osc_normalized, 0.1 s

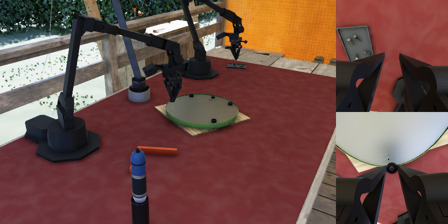R 242 -94 94, 0 0 -100, 75 -66 0, 19. L 210 627 84, 8 -2 -100, 21 -98 4, 26. Camera 879 -1085 589, -50 75 -43, 83 55 0

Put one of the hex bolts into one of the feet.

[-0.001, 0.009, -0.032, 0.004, -0.001, 0.002, 0.46, -0.041, 0.129, -0.002, 0.006, 0.029, 0.042, 0.20]
